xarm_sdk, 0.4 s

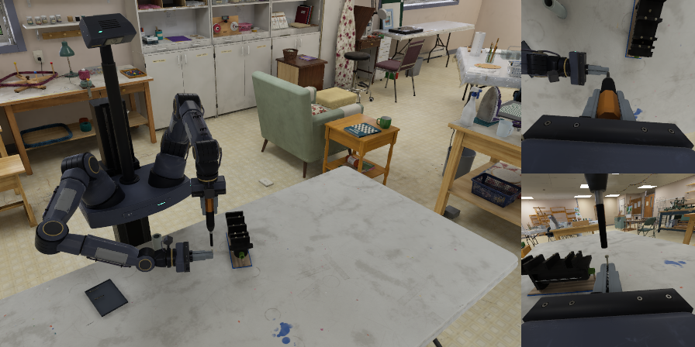R 582 69 127, 43 90 -6, 90 -43 -1, 2. L 586 78 323, -1 0 -100, 42 91 0, 28. Base. Camera 1550 -424 1081, -70 52 -50, 59 81 1
right.set_servo_cartesian([581.8, 68.8, 127.1, -174.5, -86.5, 59.1])
right.set_gripper_position(13)
left.set_servo_cartesian([586.4, 78.0, 323.3, -179.7, -0.4, 155.4])
left.set_gripper_position(214)
base.move(0.0, 0.0, 0.0)

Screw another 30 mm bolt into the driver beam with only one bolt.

right.set_servo_cartesian([581.8, 69.0, 127.0, -174.9, -86.5, 59.6])
right.set_gripper_position(3)
left.set_servo_cartesian([587.7, 76.1, 318.2, -179.7, -0.2, 154.7])
left.set_gripper_position(0)
